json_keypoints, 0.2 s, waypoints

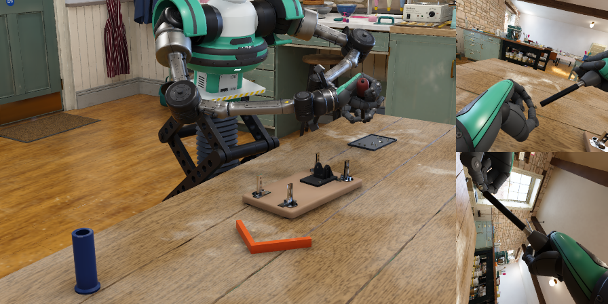R 646 50 218, 83 52 -22, -30 74 60, 0, tips 35 63 103, 20 37 69, 6 35 69, -9 30 67, -21 29 65. L 518 119 119, 71 -44 -55, -64 -72 -25, 0, tips 18 -40 105, 19 -53 107, 7 -44 67, -10 -42 60, -21 -40 54. Base. Camera 1634 -1264 594, -75 59 -31, 62 78 -1
{"right": {"points": [547.1, -11.9, 243.6, 649.4, 43.0, 211.5, 643.3, 57.7, 223.6], "thumb": [35.1, 63.3, 103.1], "index": [19.8, 36.8, 69.3], "middle": [5.5, 35.2, 69.5], "ring": [-9.0, 30.5, 66.5], "little": [-21.1, 28.7, 65.2]}, "left": {"points": [433.3, 171.5, 185.2, 511.7, 111.7, 116.1, 524.5, 126.2, 121.1], "thumb": [18.1, -40.4, 105.4], "index": [19.0, -53.5, 106.7], "middle": [6.7, -44.0, 66.9], "ring": [-10.2, -41.7, 59.8], "little": [-21.3, -40.5, 54.0]}, "base": [0.0, 0.0, 0.000]}

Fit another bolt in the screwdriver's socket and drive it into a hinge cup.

{"right": {"points": [544.1, -6.0, 253.7, 647.3, 33.8, 206.0, 644.2, 50.1, 217.1], "thumb": [34.4, 65.1, 101.9], "index": [20.6, 43.8, 56.4], "middle": [5.0, 42.9, 56.4], "ring": [-10.1, 40.3, 50.6], "little": [-21.3, 39.6, 48.3]}, "left": {"points": [422.3, 158.1, 179.6, 514.1, 113.2, 115.7, 524.6, 128.5, 123.3], "thumb": [17.6, -40.5, 104.0], "index": [19.0, -52.7, 106.6], "middle": [6.7, -44.1, 67.1], "ring": [-10.3, -41.7, 60.0], "little": [-21.6, -40.2, 53.9]}, "base": [0.0, 0.6, 0.000]}
